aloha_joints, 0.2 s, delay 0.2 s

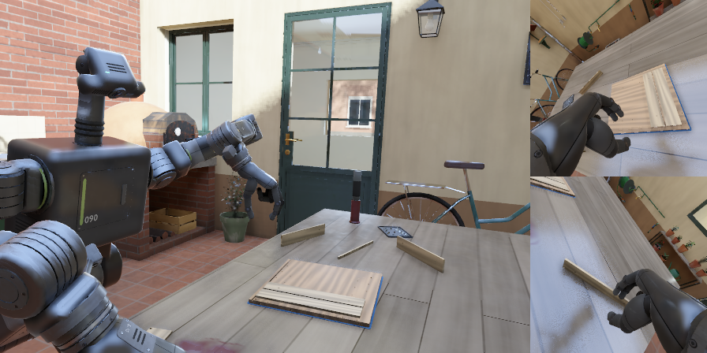R joints 90 63 -74 81 96 -61 -20, 594 -364 860, 0 0 -100, 82 57 -1, 32, tips 15 23 124, 24 70 126, 6 70 125, -10 40 66, -21 39 60. L joints 141 60 -111 139 79 -95 103, 397 253 954, -1 0 -100, -87 -50 1, 39, tips 15 -20 124, 24 -74 126, 6 -74 126, -10 -40 66, -21 -39 60. Torso joints 180. Base. Camera 869 -653 1198, -45 88 -14, 89 46 3
[2.456, 1.055, -1.937, 2.418, 1.377, -1.659, 1.796, 0.41, 0.015, -0.020, 0.124, 0.024, -0.074, 0.126, 0.006, -0.074, 0.126, -0.010, -0.040, 0.066, -0.021, -0.039, 0.060, 1.564, 1.098, -1.296, 1.417, 1.680, -1.063, -0.348, 0.33, 0.015, 0.023, 0.124, 0.024, 0.070, 0.126, 0.006, 0.070, 0.125, -0.010, 0.040, 0.066, -0.021, 0.039, 0.060, 0.180, 0.000, 0.000, 0.000]

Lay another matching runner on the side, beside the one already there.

[2.455, 1.055, -1.937, 2.418, 1.377, -1.659, 1.796, 0.41, 0.015, -0.019, 0.125, 0.024, -0.074, 0.126, 0.006, -0.074, 0.126, -0.010, -0.040, 0.067, -0.022, -0.040, 0.059, 1.563, 0.988, -1.352, 1.362, 1.643, -0.999, -0.304, 0.34, 0.015, 0.024, 0.124, 0.024, 0.071, 0.125, 0.006, 0.071, 0.125, -0.010, 0.040, 0.066, -0.021, 0.039, 0.060, 0.180, 0.000, 0.000, 0.000]
